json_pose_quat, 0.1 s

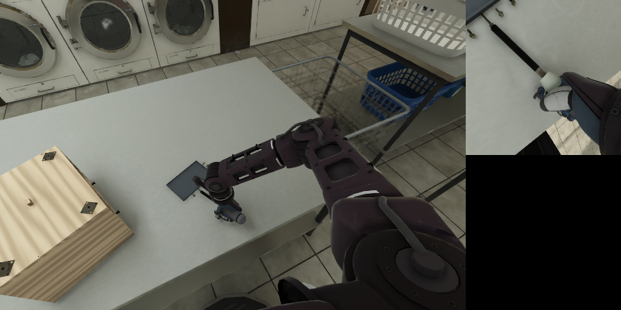R 373 -117 15, -41 50 -76, 18 -77 -61, 0, tips 30 53 86, 16 30 60, 4 28 60, -7 25 56, -18 24 55. Base. Head -26 51. Camera 119 -35 695, 56 -27 -78, -44 -90 0
{"arm": {"position": [0.373, -0.117, 0.015], "rotation": [0.298, -0.926, -0.154, 0.173], "gripper": 0.000, "thumb": [0.030, 0.053, 0.086], "index": [0.016, 0.030, 0.060], "middle": [0.004, 0.028, 0.060], "ring": [-0.007, 0.025, 0.056], "little": [-0.018, 0.024, 0.055]}, "base": [0.000, 0.000, 0.000], "head": [-0.450, 0.897]}

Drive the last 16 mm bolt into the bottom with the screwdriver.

{"arm": {"position": [0.375, -0.116, 0.016], "rotation": [0.297, -0.926, -0.154, 0.174], "thumb": [0.028, 0.056, 0.085], "index": [0.018, 0.039, 0.044], "middle": [0.004, 0.036, 0.047], "ring": [-0.008, 0.036, 0.047], "little": [-0.018, 0.033, 0.038]}, "head": [-0.448, 0.897]}
